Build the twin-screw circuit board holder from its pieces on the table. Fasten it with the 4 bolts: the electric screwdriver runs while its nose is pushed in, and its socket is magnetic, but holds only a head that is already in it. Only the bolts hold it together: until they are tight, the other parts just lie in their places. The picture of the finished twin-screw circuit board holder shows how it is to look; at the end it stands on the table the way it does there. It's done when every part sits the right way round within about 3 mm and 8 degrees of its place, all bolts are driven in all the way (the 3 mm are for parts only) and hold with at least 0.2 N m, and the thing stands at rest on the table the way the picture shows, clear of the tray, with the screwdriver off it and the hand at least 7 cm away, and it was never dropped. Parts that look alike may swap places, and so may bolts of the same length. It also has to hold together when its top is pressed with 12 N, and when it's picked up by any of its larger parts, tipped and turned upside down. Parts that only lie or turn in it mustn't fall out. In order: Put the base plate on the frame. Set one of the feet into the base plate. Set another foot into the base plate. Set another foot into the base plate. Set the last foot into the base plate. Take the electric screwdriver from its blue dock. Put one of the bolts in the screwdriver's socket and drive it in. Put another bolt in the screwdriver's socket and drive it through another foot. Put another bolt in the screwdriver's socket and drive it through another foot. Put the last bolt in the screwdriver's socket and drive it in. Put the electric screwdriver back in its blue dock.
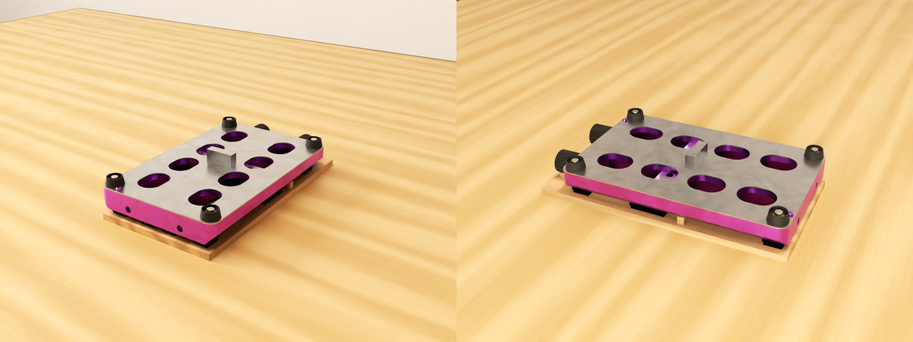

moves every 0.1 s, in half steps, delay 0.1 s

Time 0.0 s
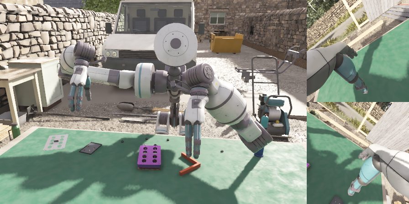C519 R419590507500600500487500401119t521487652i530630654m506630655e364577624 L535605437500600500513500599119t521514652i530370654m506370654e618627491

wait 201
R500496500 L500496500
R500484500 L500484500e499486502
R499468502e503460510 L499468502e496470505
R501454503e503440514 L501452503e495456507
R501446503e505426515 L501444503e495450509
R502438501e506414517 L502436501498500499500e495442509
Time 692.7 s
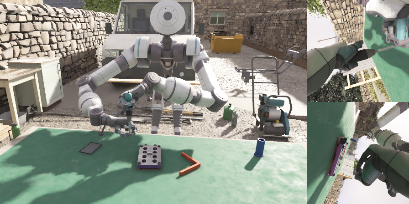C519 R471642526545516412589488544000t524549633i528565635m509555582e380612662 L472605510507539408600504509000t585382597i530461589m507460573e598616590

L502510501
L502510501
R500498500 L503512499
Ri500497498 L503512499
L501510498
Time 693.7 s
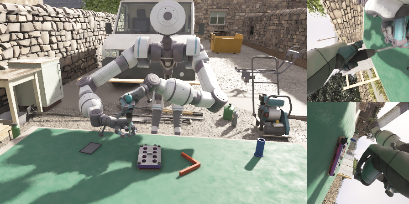C519 R471643526545513412589489544000t526550633i528565635m509555582e380613662 L472607509507540409600504509000t585382597i530461589m507460573e598617591

R500496500484500496500
R500498500484500498500
R500498500488500498500
R498496499492500499500
hold
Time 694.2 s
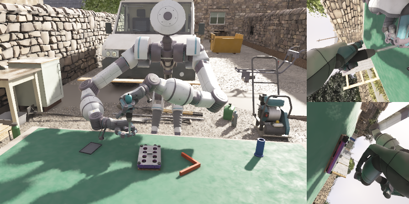C519 R471643526545502411589492545000t526550633i528564635m509555582e383619664 L472607509507541409600504509000t585382597i530461589m507460573e598617591

L502504501
L500500500
L500494500
L499490502
L501490503
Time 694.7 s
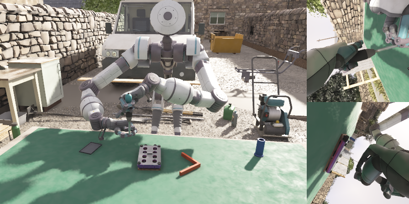C519 R470642525545500411589493545000t526550633i528564635m509555582e383620664 L472606509507540409599504509000t585382597i530461589m507460573e597616591

L501492503
L499492502
hold
L499494502
hold
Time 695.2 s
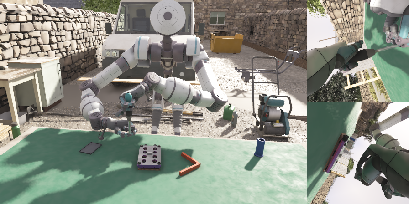C519 R470642525545501411589493545000t525550633i528564635m509555582e383619664 L472605510507539408600504509000t585382597i530461589m507460573e597616590

R501502503
hold
hold
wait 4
Rt501503498
hold
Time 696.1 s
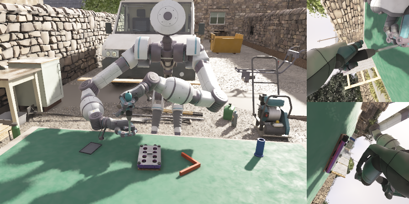C519 R471642526545501411589493545000t525550633i528564635m509555582e383620664 L472605510507539408600503509000t585382597i530461589m507460573e597616590

hold
Rt500503499i500498499
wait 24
Rt500501499i500499499
Rt499500500i500499500
Rt500499500i500501500
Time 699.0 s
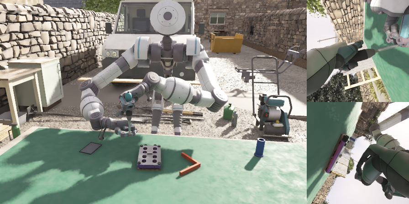C519 R471642526545501411589493545000t524550633i528565635m509555582e383620664 L472604510507539408600503509000t585382597i530461589m507460573e597616590

Rt500499500
Rt501498500i500502500
hold
Rt500495500i499505500m500500501
Rt500492500i499509500m500499505
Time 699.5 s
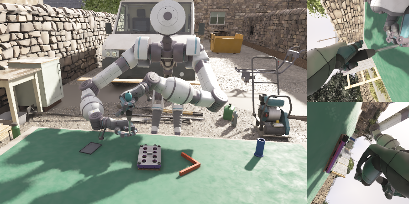C519 R471642526545501411589493545000t525548634i528567635m509555582e383620665 L472604510507539408600503509000t585382597i530461589m507460573e597616590

Rt500490500i499511500m500500507
Rt500493500i499508500m500500507
Rm499500505
hold
Rm500500502
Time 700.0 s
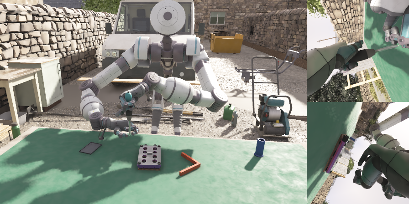C519 R471642526545501411589493545008t525538633i526578635m509555590e383620665 L472604510507539408600503509000t585382597i530461589m507460573e597616590

hold
hold
hold
hold
hold
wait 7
